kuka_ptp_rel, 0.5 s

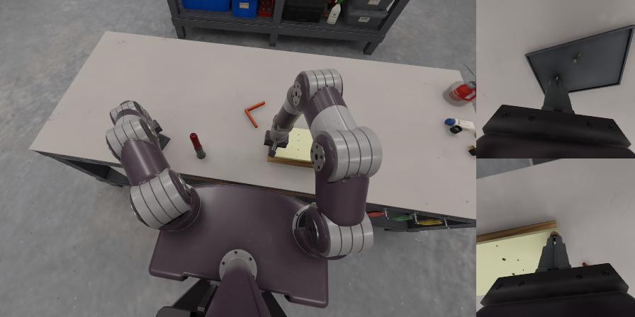R joints -16 48 36 84 6 10 10, 425 -82 119, 2 2 -100, 0 100 2, 5. L joints 41 85 22 39 -3 24 8, 448 531 17, 11 12 -99, -74 68 0, 2. Torso joints 848. Base. Camera 1 12 940, 39 6 -92, 16 -99 0

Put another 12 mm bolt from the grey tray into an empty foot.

R: PTP_REL {A1 0.01, A2 0.66, A3 0.10, A4 -0.46, A5 0.10, A6 -0.29, A7 -0.11}
R: GRIP(0.1)
L: PTP_REL {A1 -0.01, A2 0.05, A3 -0.03, A4 -0.04, A5 -0.01, A6 0.03, A7 0.02}
L: GRIP(0.2)
